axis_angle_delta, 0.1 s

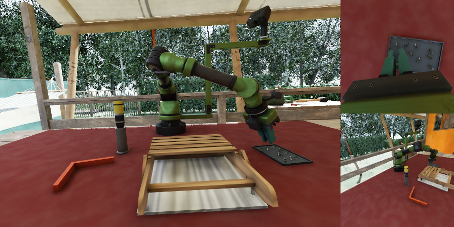R 300 367 47, -23 47 -85, 90 44 0, 13. Camera 864 39 243, -99 -4 -16, -4 100 -5

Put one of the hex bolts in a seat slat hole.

position: -0.1 0.2 -0.1; rotation: 0.94 0.33 0.00 0.5
